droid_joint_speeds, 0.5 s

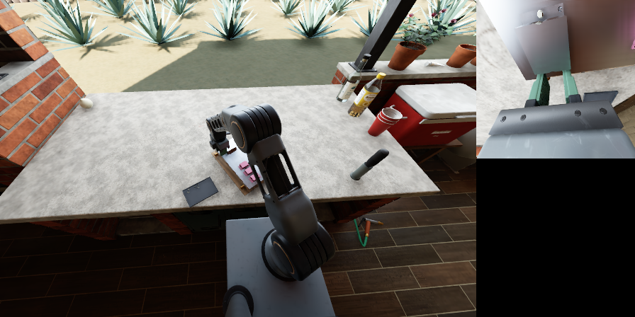R joints -25 46 86 -3 48 85, 540 213 67, 2 -3 -100, -85 -53 0, 26. Torso joints 458. Base. Head -4 54. Camera 13 162 716, 59 -4 -81, -7 -100 0

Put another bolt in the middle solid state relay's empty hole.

[-0.12, -0.16, 0.23, 0.12, -0.06, -0.49, 0.64, 0.000, 0.000, 0.000, 0.000, 0.00, 0.00]
